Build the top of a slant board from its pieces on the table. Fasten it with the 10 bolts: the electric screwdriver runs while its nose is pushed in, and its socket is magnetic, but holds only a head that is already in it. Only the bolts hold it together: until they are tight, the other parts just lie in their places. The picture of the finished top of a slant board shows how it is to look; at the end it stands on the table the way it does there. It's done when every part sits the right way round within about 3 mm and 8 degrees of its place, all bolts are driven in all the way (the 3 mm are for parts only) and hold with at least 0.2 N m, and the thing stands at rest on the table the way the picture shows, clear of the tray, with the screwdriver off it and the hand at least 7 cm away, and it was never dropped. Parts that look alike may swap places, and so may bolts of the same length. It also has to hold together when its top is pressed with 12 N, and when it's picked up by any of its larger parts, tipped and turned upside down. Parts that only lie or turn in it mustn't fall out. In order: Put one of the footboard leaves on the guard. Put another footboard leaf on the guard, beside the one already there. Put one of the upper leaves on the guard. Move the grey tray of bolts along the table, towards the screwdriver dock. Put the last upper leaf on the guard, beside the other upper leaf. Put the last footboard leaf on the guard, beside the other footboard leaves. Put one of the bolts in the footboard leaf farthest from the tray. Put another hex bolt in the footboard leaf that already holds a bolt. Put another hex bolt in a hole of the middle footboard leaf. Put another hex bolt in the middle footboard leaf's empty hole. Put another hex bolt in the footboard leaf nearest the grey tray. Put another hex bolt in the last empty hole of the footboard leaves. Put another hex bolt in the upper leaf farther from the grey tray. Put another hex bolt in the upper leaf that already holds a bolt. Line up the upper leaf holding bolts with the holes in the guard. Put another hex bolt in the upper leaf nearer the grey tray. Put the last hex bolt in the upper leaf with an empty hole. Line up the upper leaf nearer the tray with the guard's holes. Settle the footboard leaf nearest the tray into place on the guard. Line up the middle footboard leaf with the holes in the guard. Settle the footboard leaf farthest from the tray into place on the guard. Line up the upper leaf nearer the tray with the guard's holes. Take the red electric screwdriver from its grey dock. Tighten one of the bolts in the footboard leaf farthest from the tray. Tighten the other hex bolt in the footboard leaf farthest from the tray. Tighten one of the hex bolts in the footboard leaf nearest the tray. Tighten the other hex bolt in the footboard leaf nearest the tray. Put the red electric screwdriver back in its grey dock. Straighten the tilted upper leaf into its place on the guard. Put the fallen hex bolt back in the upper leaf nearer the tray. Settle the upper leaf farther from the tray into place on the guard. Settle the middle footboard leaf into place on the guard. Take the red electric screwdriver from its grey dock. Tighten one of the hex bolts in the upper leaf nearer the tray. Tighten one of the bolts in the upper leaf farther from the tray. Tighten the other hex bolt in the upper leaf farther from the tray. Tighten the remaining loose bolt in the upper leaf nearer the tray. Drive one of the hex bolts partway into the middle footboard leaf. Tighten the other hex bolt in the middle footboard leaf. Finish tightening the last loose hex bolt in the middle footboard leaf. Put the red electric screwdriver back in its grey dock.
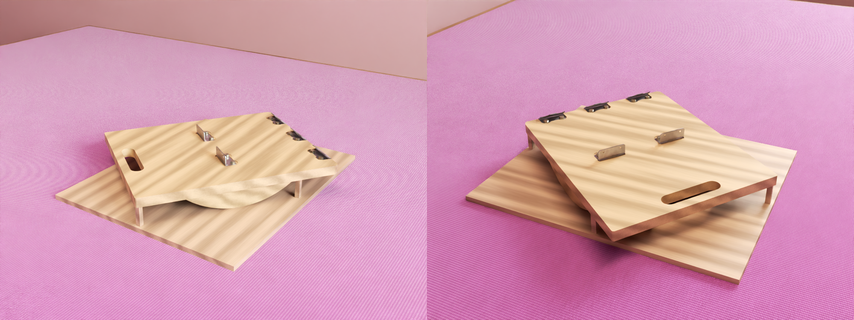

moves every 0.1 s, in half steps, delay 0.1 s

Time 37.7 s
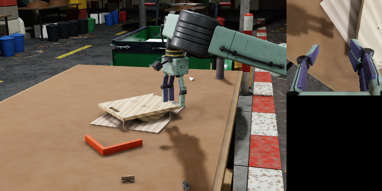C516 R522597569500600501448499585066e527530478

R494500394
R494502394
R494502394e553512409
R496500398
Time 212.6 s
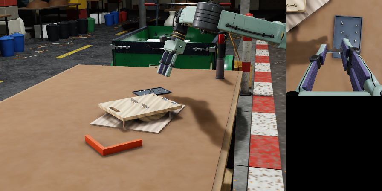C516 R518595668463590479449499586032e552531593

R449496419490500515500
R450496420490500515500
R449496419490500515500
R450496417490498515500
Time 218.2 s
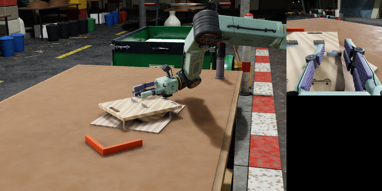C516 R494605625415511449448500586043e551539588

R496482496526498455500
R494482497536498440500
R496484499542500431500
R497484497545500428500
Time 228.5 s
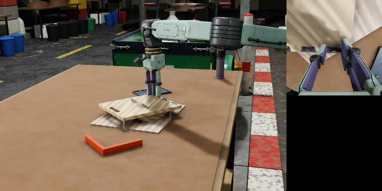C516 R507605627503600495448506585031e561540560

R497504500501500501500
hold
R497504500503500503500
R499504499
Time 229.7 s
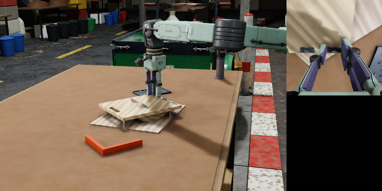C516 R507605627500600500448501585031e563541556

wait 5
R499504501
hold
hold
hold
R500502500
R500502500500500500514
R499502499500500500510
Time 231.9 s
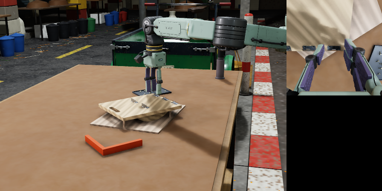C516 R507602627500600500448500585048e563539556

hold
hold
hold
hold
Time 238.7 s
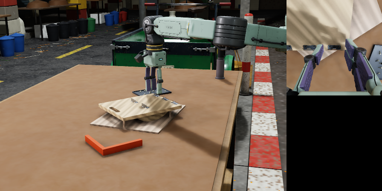C516 R507602627500600500448500585047e563539556

R501514499
R500506500
hold
R500500500500500500482
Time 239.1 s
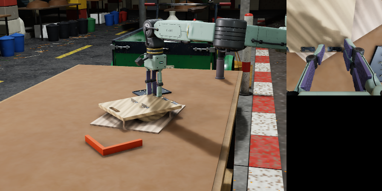C516 R507605627500600500448500585042e563541556

hold
hold
hold
hold
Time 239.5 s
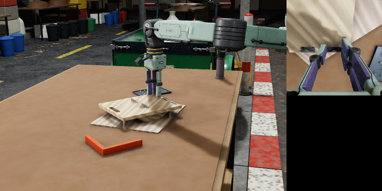C516 R507605627500600500448500585032e563541556

hold
R500500500500500500490
hold
hold
hold
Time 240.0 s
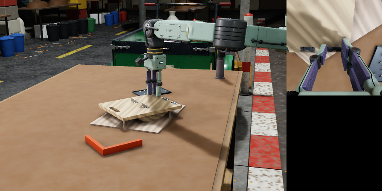C516 R507605627500600500448500585031e563541556

hold
hold
hold
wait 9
R501500501
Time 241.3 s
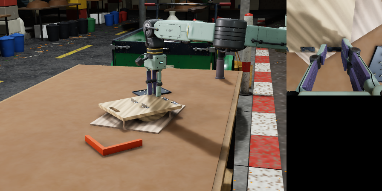C516 R507605627500600500448500585031e563541556

hold
R503500503
hold
R503500500
R503502500
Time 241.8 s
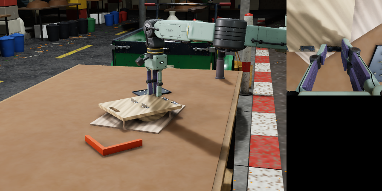C516 R508605627500600500448500585031e563541556

hold
R500504500500500500515
R499502499500500500506
hold
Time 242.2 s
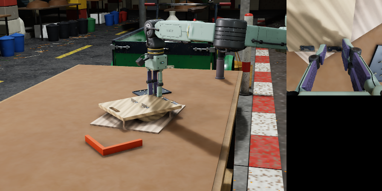C516 R508605627500600500448500585039e563541556

hold
R500500500
hold
hold
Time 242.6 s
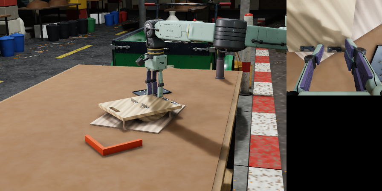C516 R508605627500600500448500585047e563541556

hold
hold
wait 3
R500500500500500500486
hold
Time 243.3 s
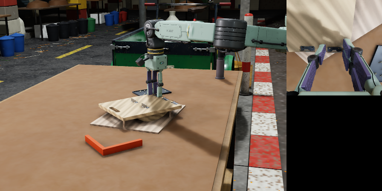C516 R508605627500600500448500585037e563541556

hold
hold
hold
hold
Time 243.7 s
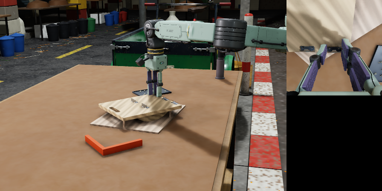C516 R508605627500600500448500585032e563541556

hold
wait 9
R499500499
hold
R499500499
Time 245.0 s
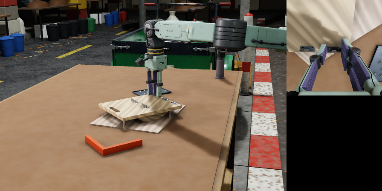C516 R508605627500600500448500585032e563541556

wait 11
R499502499
hold
hold
hold
hold
hold
hold
hold
hold
hold
hold
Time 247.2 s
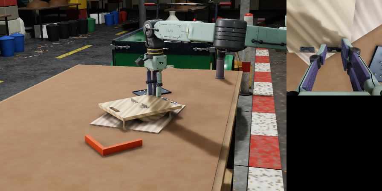C516 R507605627500600500448500585032e563541556

R499500499
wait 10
R500502497
hold
hold
hold
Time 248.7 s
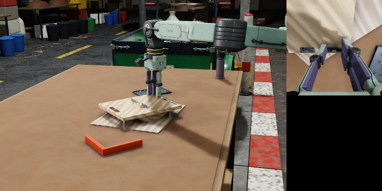C516 R507605627500600500448500585032e563541556

hold
hold
hold
hold
hold
R499502499
R497502497
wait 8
R497502497499500501514
R497502497499500501510
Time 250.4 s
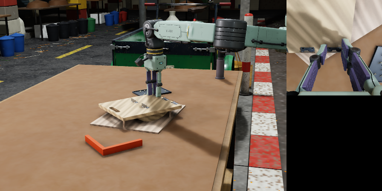C516 R507605627500600500448500585032e563541556

hold
hold
hold
R500496500
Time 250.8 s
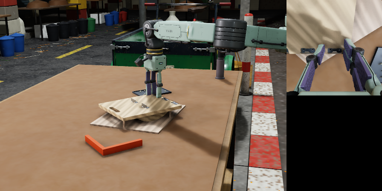C516 R507605626500600500448500585042e563541556

R500492500
R500486500
R500482500500500500505
R500480500
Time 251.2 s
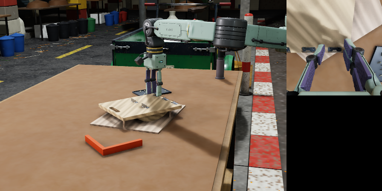C516 R507603626499600500448500585042e563540556

R500482500
R499488501
R497494500500500500505
R499498499500500500505
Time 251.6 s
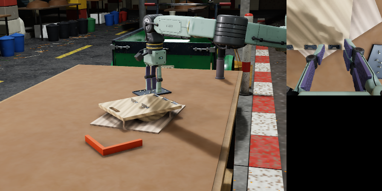C516 R507600627499600500448500585044e564538556

R500500500500500500497
hold
R500500500
hold
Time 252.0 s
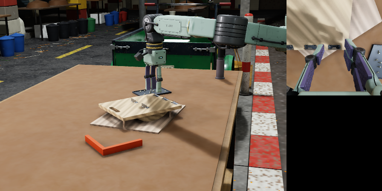C516 R507600626499600500448500585044e564538556

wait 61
R500500500500500500478
R500494508500498500500
R498482521500494500500
R490480544500488500500
R479490568500482500500
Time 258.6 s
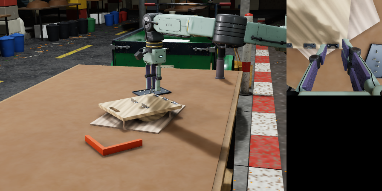C516 R507598628499600500446500584028e563537558

R476500585500476500500
R476502593500474500500
R479498596500474500500
R485496596500476500500
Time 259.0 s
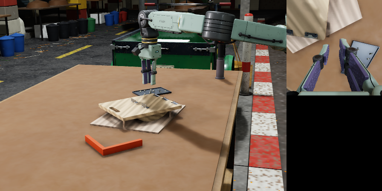C516 R502597645500600500433500575022e556537573

R488508585500478503500
R486526572500480503500
R487542547501486501500
R491554523
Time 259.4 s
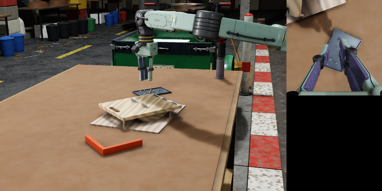C516 R499599663500600499422500563022e551538590

R496556507501498501500
R497548500
R499530499
R501512499500500500500
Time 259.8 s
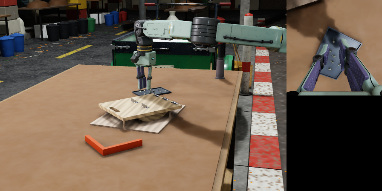C516 R497610666500600500420500560022e550544593

hold
hold
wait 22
R500500500500500500490
R500502500500506500500
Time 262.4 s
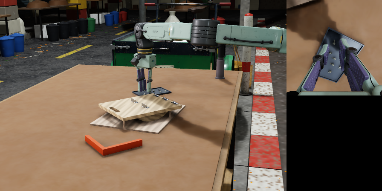C516 R498612666500600500420500560022e550544592

R500504500500514500500
R501506499500518500500
R500508497500518500500
R500510497500512500500
